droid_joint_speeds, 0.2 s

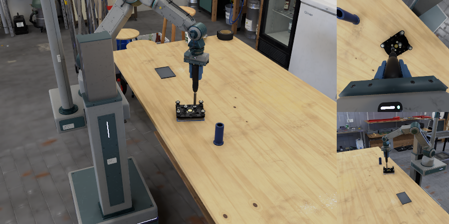R joints 79 35 -52 98 31 63 86, -165 -459 225, 0 0 -100, 74 68 0, 35. Torso joints 495. Base. Camera -1564 210 1006, 79 -30 -54, -36 -93 -1

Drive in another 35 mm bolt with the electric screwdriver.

[0.00, 0.01, 0.01, 0.02, 0.01, -0.02, -0.01, 0.78, 0.000, 0.000, 0.000, 0.00]
